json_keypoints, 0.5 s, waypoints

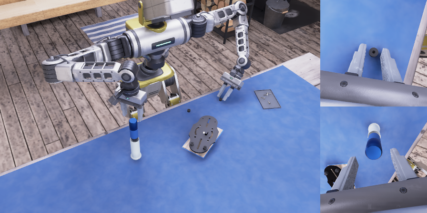R 361 -277 1013, 0 0 -100, -82 -57 -1, 58. L 240 285 783, 15 -67 -73, -98 -22 0, 27. Base. Camera 1171 -601 1854, -65 36 -68, 48 88 0
{"right": {"points": [360.3, -277.5, 1133.1, 393.0, -254.9, 1013.3, 328.6, -299.5, 1012.9]}, "left": {"points": [222.0, 365.3, 870.4, 217.2, 280.3, 782.6, 263.0, 290.6, 782.7]}, "base": [0.0, 0.0, 0.000]}

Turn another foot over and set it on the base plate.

{"right": {"points": [360.2, -277.5, 1132.8, 392.9, -255.0, 1013.0, 328.5, -299.6, 1012.6]}, "left": {"points": [221.8, 366.2, 861.8, 216.4, 281.0, 774.1, 263.7, 291.7, 774.2]}}
